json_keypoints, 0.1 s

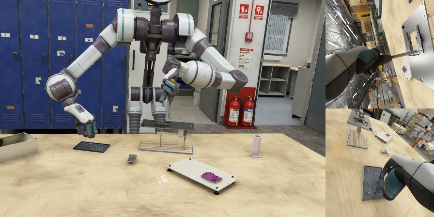R 630 -387 49, -9 8 -99, 70 71 -1, 0, tips 24 46 133, 27 71 135, 8 54 93. L 673 45 274, 77 48 -42, -56 83 -7, 0, tips 85 -118 98, 31 -43 90, 7 -45 70. Base. Camera 1966 -312 532, -95 20 -24, 19 98 6
{"right": {"points": [641.6, -396.6, 167.6, 623.2, -393.7, 48.6, 637.2, -379.4, 48.5], "thumb": [24.4, 45.9, 133.3], "index": [27.0, 71.3, 135.1], "middle": [8.4, 54.2, 92.8]}, "left": {"points": [580.9, -12.4, 324.2, 667.8, 53.6, 273.2, 678.9, 37.0, 274.6], "thumb": [84.6, -117.8, 97.8], "index": [30.7, -43.1, 89.9], "middle": [7.5, -45.2, 69.8]}, "base": [0.0, 0.0, 0.000]}

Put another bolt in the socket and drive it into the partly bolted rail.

{"right": {"points": [641.4, -396.5, 167.8, 623.0, -393.6, 48.8, 637.0, -379.4, 48.7], "thumb": [24.5, 45.7, 133.3], "index": [26.9, 71.3, 135.1], "middle": [8.4, 54.2, 93.0]}, "left": {"points": [580.1, -12.4, 320.3, 666.6, 53.4, 268.6, 677.7, 36.8, 270.0], "thumb": [83.5, -118.0, 98.4], "index": [31.8, -44.5, 84.5], "middle": [7.4, -48.5, 68.5]}}
